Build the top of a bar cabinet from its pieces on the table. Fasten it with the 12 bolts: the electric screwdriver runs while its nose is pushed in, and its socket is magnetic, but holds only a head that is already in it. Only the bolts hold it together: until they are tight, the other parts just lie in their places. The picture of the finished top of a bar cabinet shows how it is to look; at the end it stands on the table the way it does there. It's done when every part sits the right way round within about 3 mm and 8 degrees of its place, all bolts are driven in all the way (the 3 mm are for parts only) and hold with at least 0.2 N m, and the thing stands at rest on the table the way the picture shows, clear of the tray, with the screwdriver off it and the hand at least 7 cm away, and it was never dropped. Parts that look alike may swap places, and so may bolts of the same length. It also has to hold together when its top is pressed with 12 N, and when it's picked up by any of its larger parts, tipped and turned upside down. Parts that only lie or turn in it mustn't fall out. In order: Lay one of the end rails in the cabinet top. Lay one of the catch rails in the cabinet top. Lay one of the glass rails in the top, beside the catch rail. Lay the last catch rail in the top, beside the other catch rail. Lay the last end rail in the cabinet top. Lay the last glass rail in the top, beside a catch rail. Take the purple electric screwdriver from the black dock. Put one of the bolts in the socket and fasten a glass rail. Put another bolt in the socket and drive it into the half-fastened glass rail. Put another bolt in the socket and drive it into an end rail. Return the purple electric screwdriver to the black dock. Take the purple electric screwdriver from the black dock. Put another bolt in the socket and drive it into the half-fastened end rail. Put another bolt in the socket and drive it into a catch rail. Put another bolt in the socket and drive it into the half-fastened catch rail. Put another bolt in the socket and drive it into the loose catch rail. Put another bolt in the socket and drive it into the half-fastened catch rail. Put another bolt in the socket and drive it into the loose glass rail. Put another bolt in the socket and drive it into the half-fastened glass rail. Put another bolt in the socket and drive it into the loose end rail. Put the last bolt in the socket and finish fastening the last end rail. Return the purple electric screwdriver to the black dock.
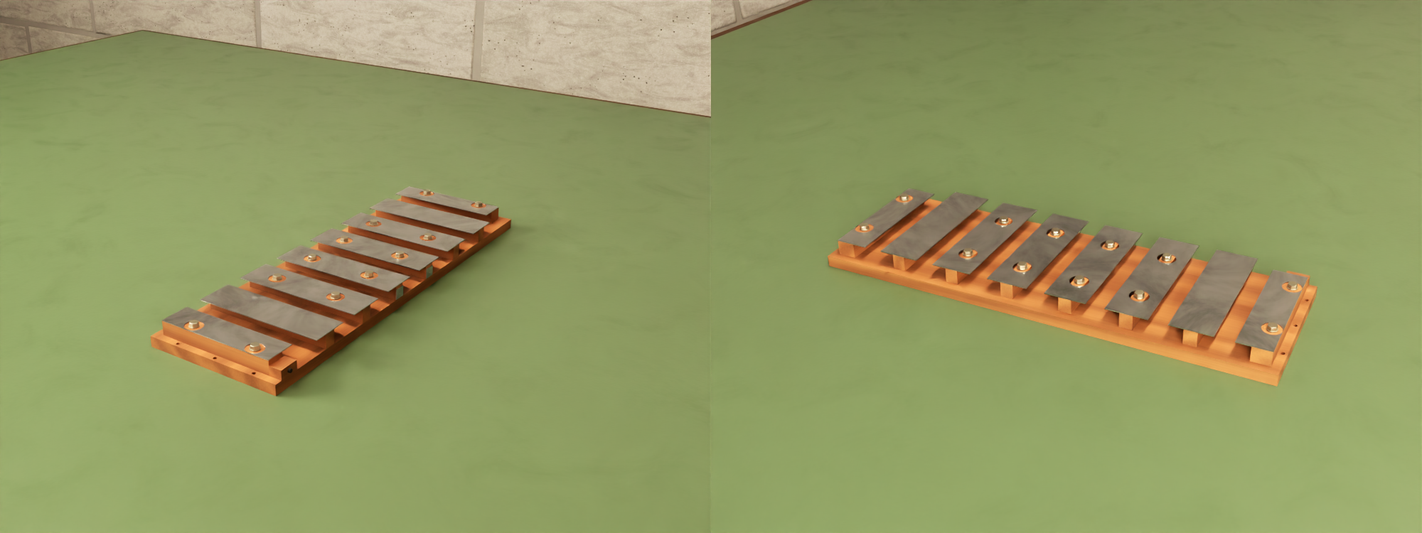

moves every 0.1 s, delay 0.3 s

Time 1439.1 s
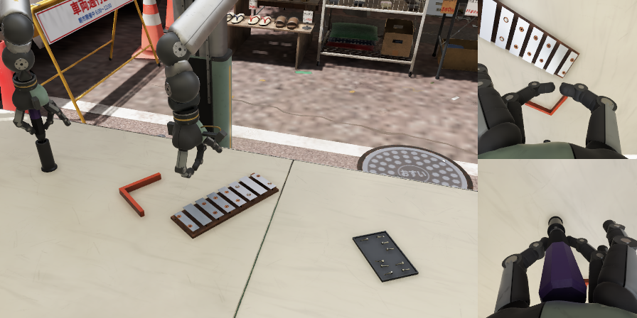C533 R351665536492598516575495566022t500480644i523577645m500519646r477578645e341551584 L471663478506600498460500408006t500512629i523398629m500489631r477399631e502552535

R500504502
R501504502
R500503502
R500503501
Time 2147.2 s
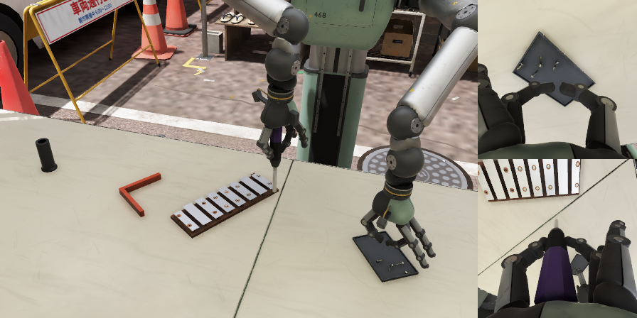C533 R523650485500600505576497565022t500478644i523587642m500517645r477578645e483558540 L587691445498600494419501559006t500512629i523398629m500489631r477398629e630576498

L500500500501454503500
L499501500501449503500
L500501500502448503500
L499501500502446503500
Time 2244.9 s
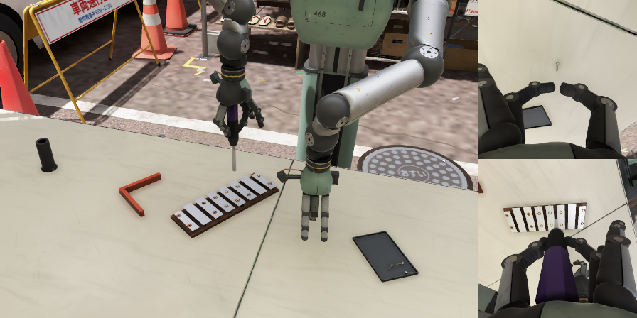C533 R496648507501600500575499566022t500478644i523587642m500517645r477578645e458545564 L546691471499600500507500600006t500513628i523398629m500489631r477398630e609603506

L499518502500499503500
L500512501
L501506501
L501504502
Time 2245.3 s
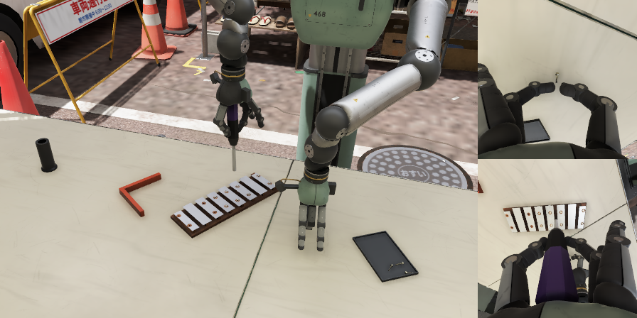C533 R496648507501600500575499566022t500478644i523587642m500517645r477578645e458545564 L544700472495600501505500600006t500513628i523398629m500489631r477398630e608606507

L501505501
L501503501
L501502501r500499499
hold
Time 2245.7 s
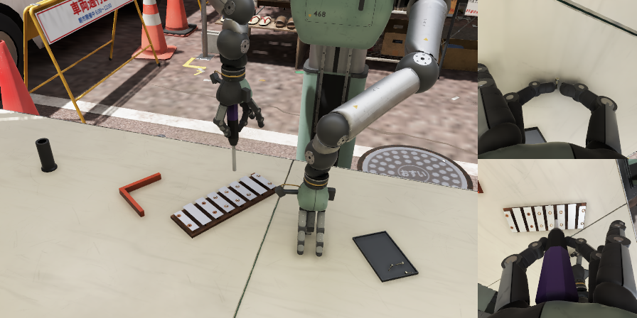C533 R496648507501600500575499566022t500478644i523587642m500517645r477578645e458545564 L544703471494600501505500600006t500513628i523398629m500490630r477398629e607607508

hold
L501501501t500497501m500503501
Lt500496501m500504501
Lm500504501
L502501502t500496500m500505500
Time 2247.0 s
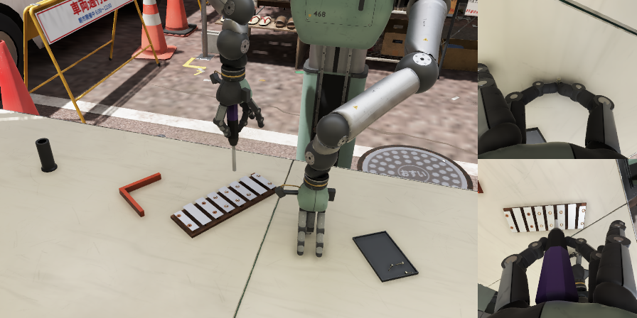C533 R496648507501600500575499566022t500478644i523587642m500517645r477578645e458545564 L544702471494600501505500600000t500509628i523400632m500495630r477400632e608607508

L502490501i500506504r500506504
Li500504503r500504503
L501498501i500503502r500503502
Li500504502r500504502
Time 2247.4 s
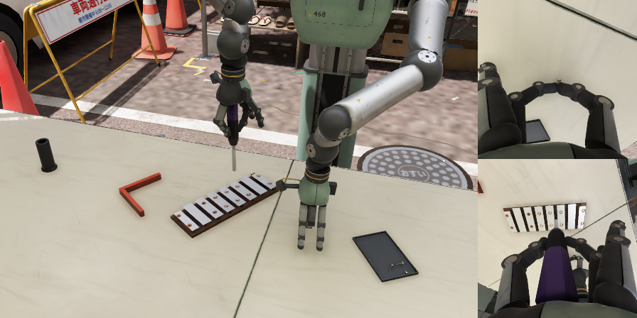C533 R496648507501600500575499566022t500478644i523587642m500517645r477578645e458545564 L545696471494600500505500600000t500509629i523407637m500495630r477407637e610605506

Li500502501r500502501
Li500502501r500502501
Li500504502r500504502
hold
Lt500496498i500504502r500504502
Lt500497499m500504498
Li500500499r500500499
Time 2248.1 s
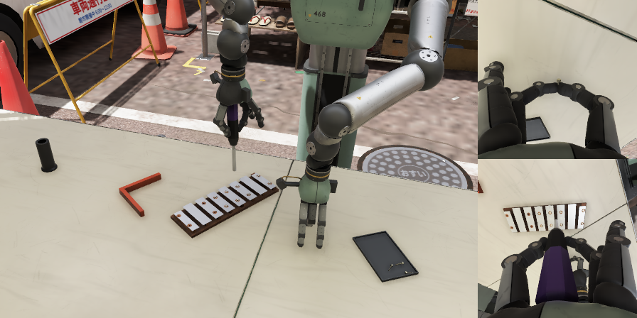C533 R496648507501600500575499566022t500478644i523587642m500517645r477578645e458545564 L545696471494600501505500600000t500509628i523415642m500495630r477415642e610604506

Li500497498r500497498
Li500496498r500496498
Li500496498r500496498
hold
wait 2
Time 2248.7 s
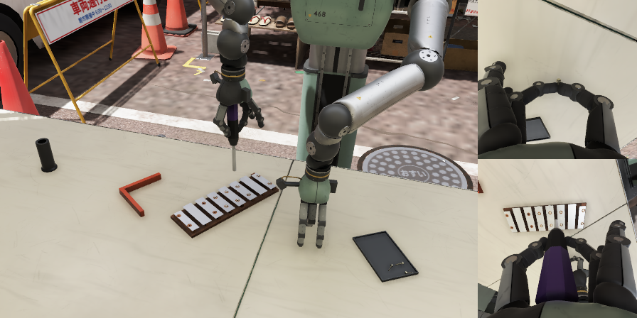C533 R496648507501600500575499566022t500478644i523587642m500517645r477578645e458545564 L545696471494600501505500600000t500508629i523413641m500495631r477413641e610604506

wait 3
Lr500499500
hold
hold
Li500499500r500499499
Lm500505497
hold
Li500499499r500501500
hold
hold
Li500502501r500501501
hold
hold
Li500502501r500501501
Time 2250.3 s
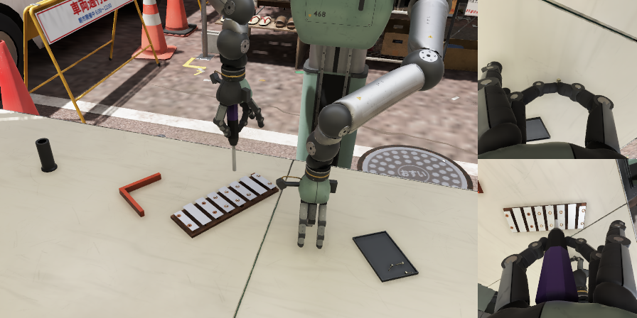C533 R496648507501600500575499566022t500478644i523587642m500517645r477578645e458545564 L545696471494600501505500600000t500508629i523412640m500495631r477413640e610604506

hold
Lr500501501
Lr500501500
Lr500500499
Lr500500499
Lr500501500
Lr500501501
hold
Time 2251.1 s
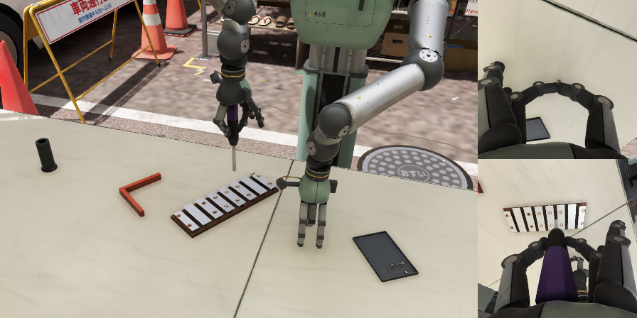C533 R496648507501600500575499566022t500478644i523587642m500517645r477578645e458545564 L545696471494600501505500600000t500508629i523414641m500495631r477414641e610604506

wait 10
R502498500 L501497501500500501500
R506497497500501501500 L502493501500500503500
R511496494500503501500 L503489501500500509500
R516495491501504500500 L505488501500499519500
R521495488501504500500e518498483 L506488503501498529500e578522499
R524495485501505501500 L507489504501498538500
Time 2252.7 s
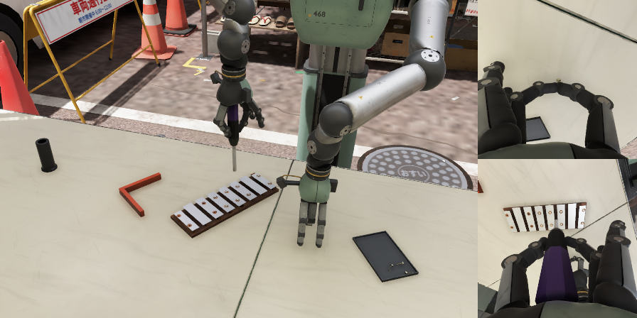C533 R497648506500600500576500565022t500478644i523587642m500518645r477578645e459545562 L544694471490600500505500600000t500508629i523414641m500495631r477415642e616605505

R525494485501506501500 L507489505501498545500
R527493484501507500500 L507490504502498551500t500497498
R527492483501507500500 L506492502502499554500i500502501
R526493482500506501500 L506495501501498551500i500504502m500506497r500503501e520540541
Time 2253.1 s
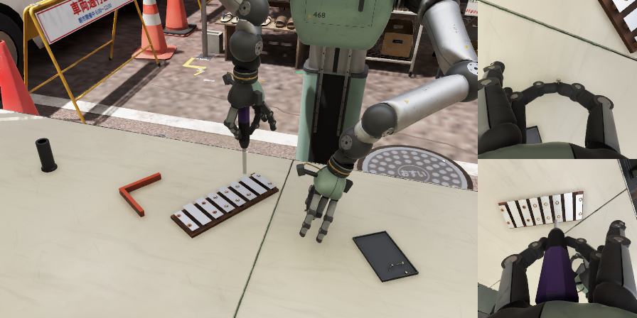C533 R506646500500600502581499559022t500478644i523587642m500517645r477578645e468544554 L545689472446584500502502600000t500508629i523414641m500495631r477415642e652618511

R525495483500506501500t500523490 L504497502501498543500i500505503r500504502
R526495483501507500500 L502499503501499532500i500505503r500505502
R526494484501507500500 L501499503500499521500i500504502r500504502
R527494484501506501500 L500499503500499511500i500503501
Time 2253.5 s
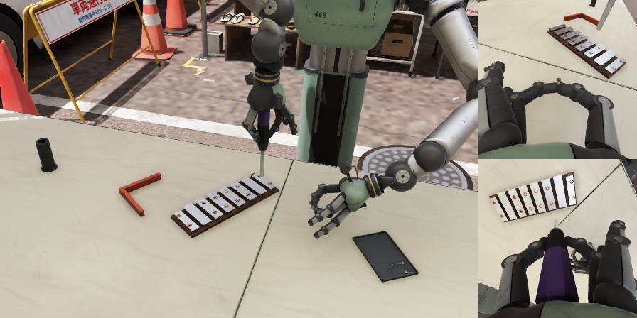C533 R518644492499600503586499551022t500478644i523587642m500517645r477578645e479545546 L546684473403526499499500600000t500508629i523417642m500495631r477417643e663635528

R527494484501505501500e535502485 Lr500502501
R528496484500504500500 L500499501500500501500
R529499484499503500500
R527503485
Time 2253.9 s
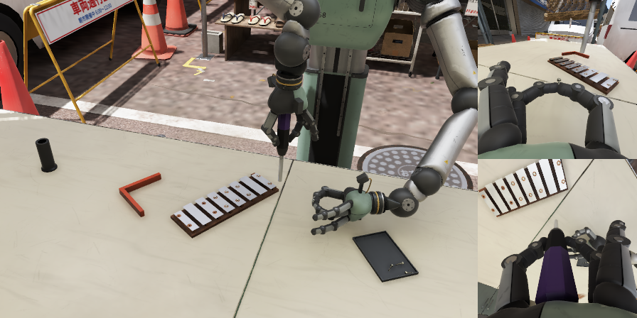C533 R530642484499600506591499542022t500478644i523587642m500517645r477578645e493546539 L547683474400500498498500600000t500508629i523422645m500495631r477421645e660640531

R524505486
R519506489500500500500 Li500501500
R513506493
R506505497
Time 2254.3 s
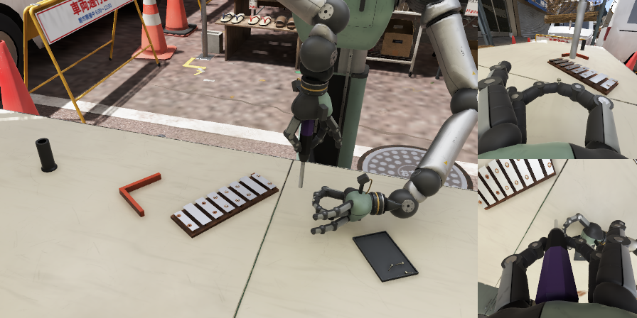C533 R542643477499600506592499539022t500478644i523587642m500517645r477578645e507550534 L547684473400499498498500600000t500508629i523422645m500495631r477422645e659640531

R500502500
R499500501
R499499502
hold
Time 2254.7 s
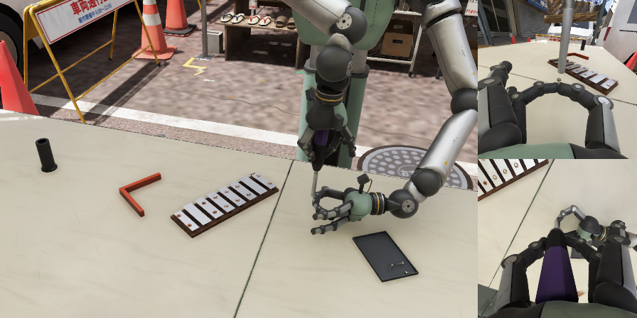C533 R548646474498600506592499539022t500478644i523587642m500517645r477578645e513553533 L547684473400499498498500600000t500508629i523423645m500495631r477422645e659640531

hold
Lm500506496
hold
hold
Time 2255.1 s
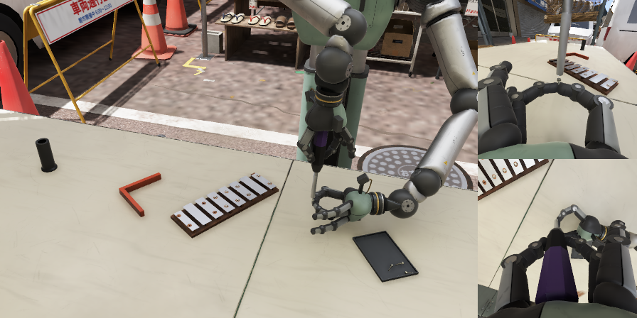C533 R547646474499600506592499539022t500478644i523587642m500517645r477578645e512553533 L547684473400499498498500600000t500508629i523423645m500495631r477422645e659640531

hold
hold
hold
Rm500466481
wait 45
R500498502500502500500
R500498502500505500500
R500499502500508501500
R500500501499512501500
R501500501499513501500
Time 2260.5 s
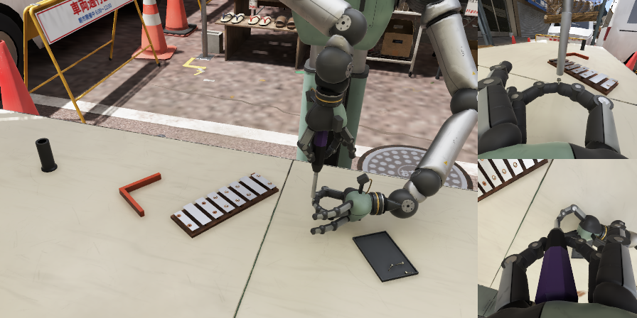C533 R548646474499600506593499535022t500478644i523587642m500517645r477578645e512553533 L547684473400499498498500600000t500508629i523423645m500495631r477422645e659640531

R501499501500511501500e506500499
R501499502500507501500
hold
R499499502500501500500
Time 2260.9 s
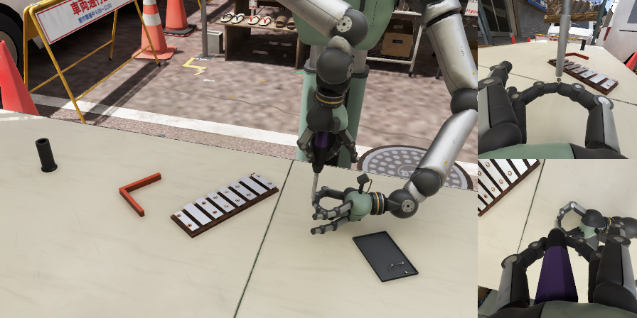C533 R548647474498600506598501520022t500478644i523587642m500517645r477578645e513554532 L547684473400500498498500600000t500508629i523423645m500495631r477422645e659640531

hold
hold
hold
R499498502
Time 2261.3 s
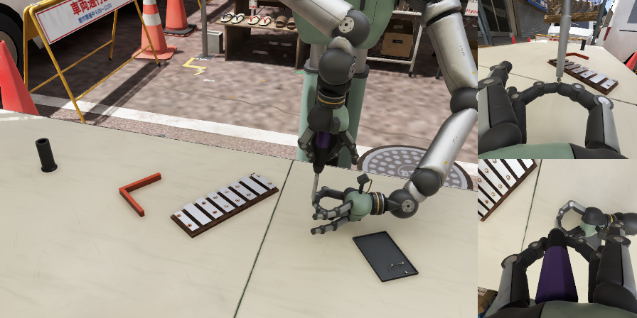C533 R548647474498600506599501516022t500478644i523587642m500517645r477578645e514554532 L547684473400500498498500600000t500508629i523423645m500495631r477422645e659639531

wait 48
R499499502500498500500
R499501502
R499502502
R499502503
hold
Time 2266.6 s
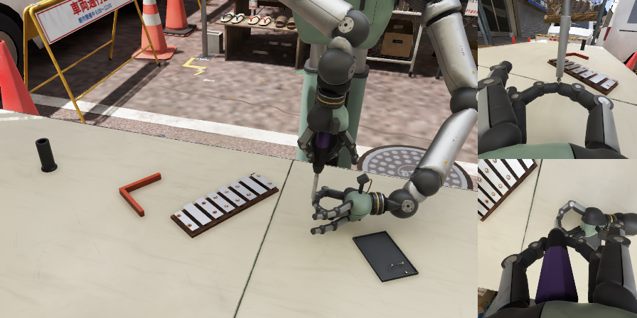C533 R548647474498600506598501518022t500478644i523587642m500517645r477578645e514554532 L547684473400499498498500600000t500508629i523423645m500495631r477422645e659639531

hold
hold
hold
hold
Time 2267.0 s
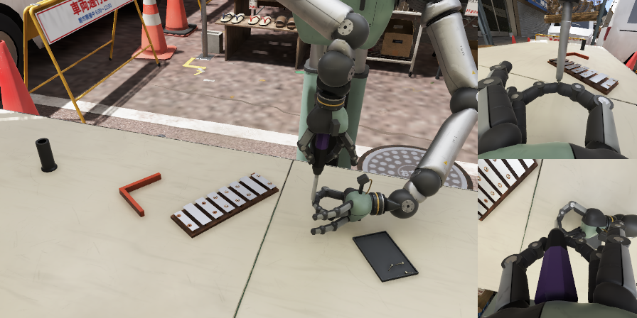C533 R548648474498600506598501518021t500478644i523587642m500517645r477578645e513554532 L547684473400499498498500600000t500508629i523423645m500495631r477422645e659639531

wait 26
R499498502
R499496502500498499500
R499495501500496499500
R499496501500494500500
R500497501500493500500
R500497501500495500500
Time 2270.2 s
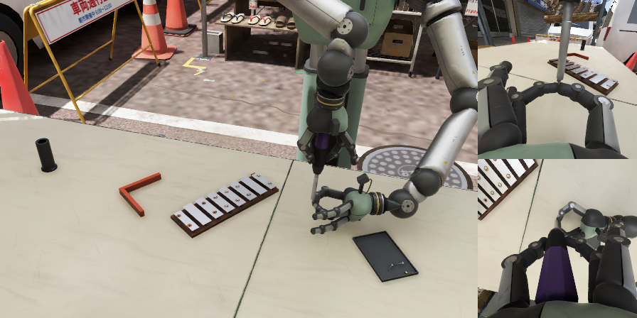C533 R548648474498600506598501520022t500478644i523587642m500517645r477578645e513554532 L547683473400499498498500600000t500508629i523423645m500495631r477422645e659639531

hold
R499498502499499500500
hold
hold
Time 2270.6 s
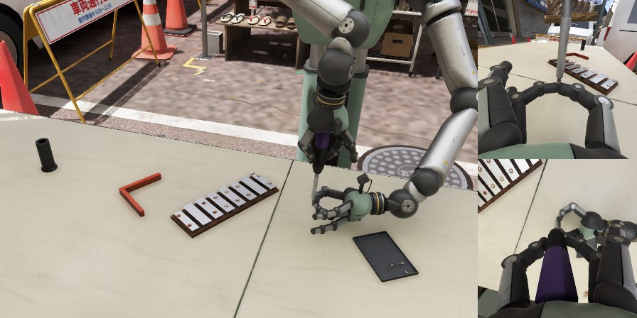C533 R548647474498600506596501527022t500478644i523587642m500517645r477578645e514553532 L547684473400499498498500600000t500508629i523423645m500495631r477422645e659639531

hold
hold
hold
hold
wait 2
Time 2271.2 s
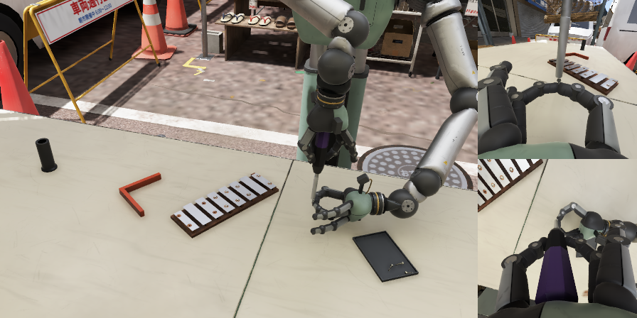C533 R548647474498600505596501528022t500478644i523587642m500517645r477578645e514553532 L547684473400499498498500600000t500508629i523423645m500495631r477422645e659639531

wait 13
Lt500497499
hold
Lm500506495
hold
hold
Li500498500m500505496r500499500
Lt500497498i500496499m500504498r500497499
Lt500497498m500505498
Lt500497498i500499500r500500499
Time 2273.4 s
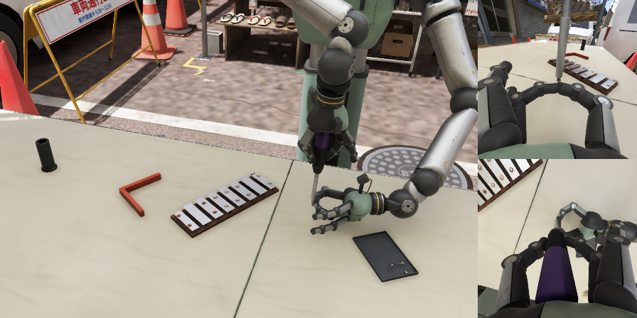C533 R548647474498600505596501528022t500478644i523587642m500517645r477578645e514553532 L547684473400499498498500600000t500508629i523422645m500496630r477422645e659639531

Li500502501m500505497r500502500
Lt500497498r500502501
Lm500505497
Li500502500r500501501
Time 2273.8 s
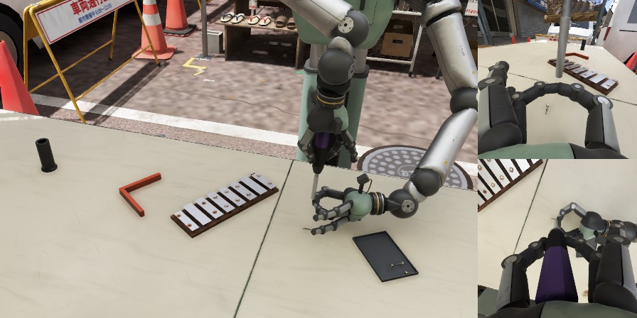C533 R548647474498600505596501528022t500478644i523587642m500517645r477578645e514553532 L547684473400499498498500600000t500507629i523420644m500496630r477421644e659639531

hold
hold
hold
hold
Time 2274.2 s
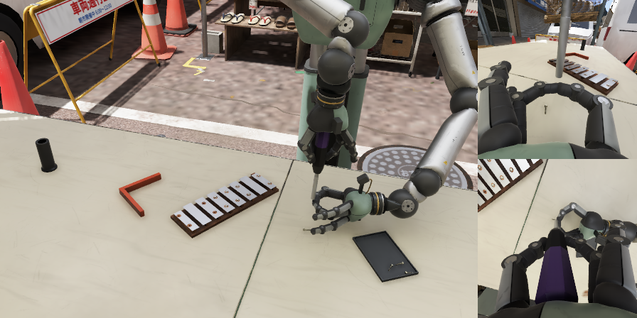C533 R548647474498600505596501528022t500478644i523587642m500517645r477578645e514553532 L547684473400499498498500600000t500507628i523423645m500497630r477422645e659639531

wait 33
R495499504500499500500 L504499501500500499500
R490499508500498499500 L509499500500500497500
R481499513500496499500 L517496496501500491500
R472498518499494499500e469491509 L522493491503500484500
R464498523499492499500 L527494483504499474500
